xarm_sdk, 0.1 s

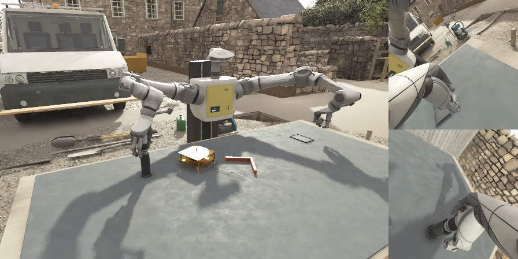R 533 -657 121, -11 -3 -99, 65 -75 -5, 60, tips 12 10 134, 26 86 135, 6 87 136, -11 44 73. L 609 405 75, 0 0 -100, 100 -4 0, 2, tips 18 -38 122, 19 -64 124, 7 -47 80, -11 -44 71. Base. Camera 1468 -893 549, -84 43 -33, 46 89 -1
right.set_servo_cartesian([533.1, -656.8, 121.2, -176.8, 5.9, 41.2])
right.set_gripper_position(494)
right.move_thumb(12.0, 10.1, 133.8)
right.move_index(25.5, 86.4, 135.4)
right.move_middle(6.5, 86.8, 135.5)
right.move_ring(-10.6, 43.8, 72.6)
left.set_servo_cartesian([609.4, 404.7, 75.2, -179.8, 0.2, 87.8])
left.set_gripper_position(14)
left.move_thumb(17.6, -37.8, 122.3)
left.move_index(18.6, -63.9, 123.6)
left.move_middle(6.7, -47.4, 80.1)
left.move_ring(-10.6, -43.7, 71.3)
base.move(0.0, 0.0, 0.0)

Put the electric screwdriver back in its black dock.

right.set_servo_cartesian([533.1, -656.8, 121.2, -176.9, 6.0, 41.2])
right.set_gripper_position(473)
right.move_thumb(12.0, 13.1, 133.8)
right.move_index(26.0, 86.3, 135.4)
right.move_middle(6.5, 86.6, 135.6)
right.move_ring(-10.5, 43.5, 71.1)
left.set_servo_cartesian([609.4, 404.6, 75.3, -179.8, 0.2, 87.8])
left.set_gripper_position(17)
left.move_thumb(17.2, -38.0, 122.3)
left.move_index(18.3, -63.9, 124.0)
left.move_middle(6.3, -47.0, 79.7)
left.move_ring(-10.6, -43.7, 71.4)
